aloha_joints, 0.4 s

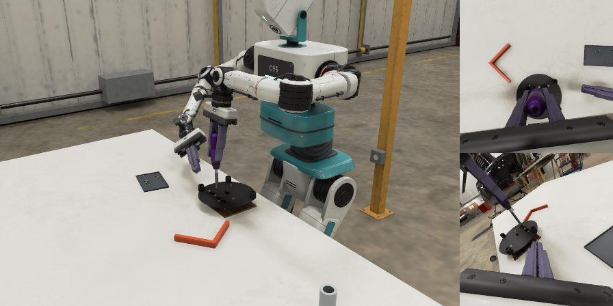R joints 27 68 -64 108 -37 28 -60, 401 -132 71, 27 87 -40, 67 -47 -57, 2. L joints 95 24 -91 111 -95 90 -91, 422 53 194, 17 1 -99, 5 -100 0, 33. Torso joints 358. Base. Camera 1081 1237 751, -48 -79 -38, -85 52 -2
[1.661, 0.420, -1.580, 1.932, -1.657, 1.566, -1.582, 0.26, 0.468, 1.191, -1.111, 1.881, -0.642, 0.497, -1.040, 0.01, 0.358, 0.000, 0.000, 0.000]

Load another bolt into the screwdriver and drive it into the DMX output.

[1.734, 0.136, -1.542, 1.782, -1.576, 1.608, -1.449, 0.18, 0.101, 1.066, -0.800, 1.855, -0.458, 0.603, -1.926, 0.00, 0.352, 0.000, 0.000, 0.000]
